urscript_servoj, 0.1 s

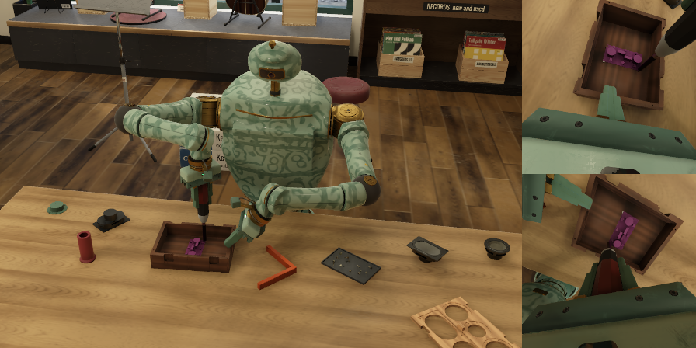R joints 124 40 -93 108 -114 113 -11, 514 -164 154, 1 0 -100, 67 -74 0, 31. L joints 91 18 -75 87 -112 72 -43, 582 -70 65, 5 -64 -76, -100 -8 0, 0. Torso joints 156. Base. Camera 1918 236 1089, -86 -14 -50, -16 99 1
servoj([2.1660, 0.7004, -1.6305, 1.8884, -1.9829, 1.9708, -0.1905]) # right
rq_move(182) # right
servoj([1.5919, 0.3146, -1.3053, 1.5109, -1.9526, 1.2521, -0.7508]) # left
rq_move(255) # left
set_torso([0.156])
set_base([0.000, 0.000, 0.0000])

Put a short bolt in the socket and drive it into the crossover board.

servoj([2.1873, 0.6951, -1.6303, 1.8778, -1.9760, 1.9903, -0.2049]) # right
rq_move(205) # right
servoj([1.5904, 0.3120, -1.3094, 1.5068, -1.9554, 1.2522, -0.7506]) # left
rq_move(251) # left
set_base([0.000, 0.000, -0.0003])
